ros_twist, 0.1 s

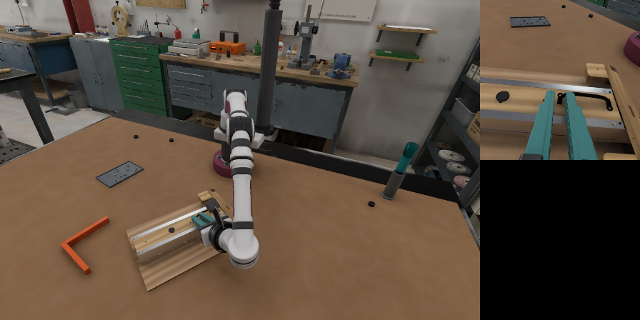R 366 53 67, -49 -76 -43, -84 55 0, 13. Camera 785 337 599, -78 -30 -55, -39 92 4

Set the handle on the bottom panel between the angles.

twist: {linear: {x: 0.010, y: 0.019, z: 0.008}, angular: {x: 0.00, y: 0.00, z: 0.00}}
gripper: {position: 0.013}
